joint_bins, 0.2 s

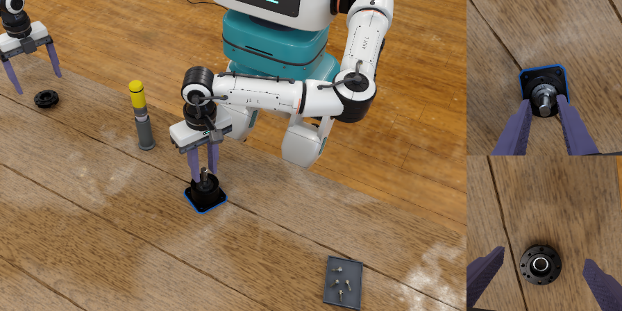R joints 86 80 -95 78 91 -81 108, 419 -574 66, 0 0 -100, -94 34 0, 109. L joints 81 16 -82 83 80 -94 -51, 493 45 94, 0 0 -100, 89 -45 0, 36. Torso joints 314. Base. Camera 1085 457 945, -58 -33 -74, -49 87 0

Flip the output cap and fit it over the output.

128 128 128 128 128 128 128 218 130 129 130 130 130 125 129 71 128 128 128 128
